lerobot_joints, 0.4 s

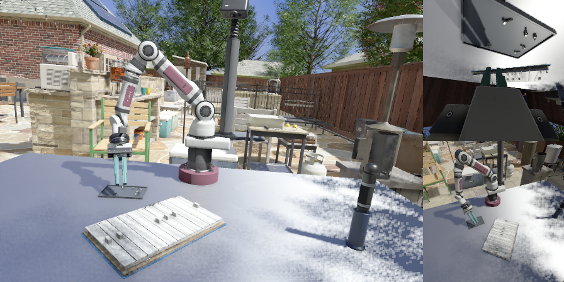R joints 73 42 123 55 57 6, 251 -241 60, 65 28 -71, -38 92 1, 11. Camera 1064 57 396, -98 -1 -21, -3 100 7
{"j1.pos": 73.2, "j2.pos": 41.6, "j3.pos": 123.4, "j4.pos": 55.2, "j5.pos": 56.8, "j6.pos": 5.7, "grip.pos": 14}

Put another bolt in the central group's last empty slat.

{"j1.pos": 82.8, "j2.pos": 56.3, "j3.pos": 110.8, "j4.pos": 44.1, "j5.pos": 74.6, "j6.pos": -7.3, "grip.pos": 14}
